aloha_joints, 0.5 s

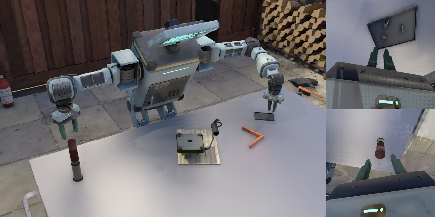R joints 111 89 -57 81 86 -114 -33, 381 -652 265, 0 1 -100, 42 -91 -1, 56. L joints 118 89 -104 104 -98 77 -52, 392 552 39, -3 8 -100, -93 -37 0, 17. Torso joints 370. Base. Camera 1717 -903 1170, -75 40 -52, 48 88 0
[2.059, 1.551, -1.824, 1.808, -1.714, 1.344, -0.910, 0.16, 1.929, 1.545, -0.989, 1.419, 1.505, -1.985, -0.575, 0.51, 0.370, 0.000, 0.000, 0.000]

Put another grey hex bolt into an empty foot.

[2.031, 1.484, -1.815, 1.852, -1.730, 1.338, -0.797, 0.16, 1.929, 1.545, -0.988, 1.420, 1.506, -1.985, -0.574, 0.51, 0.370, 0.000, 0.000, 0.000]
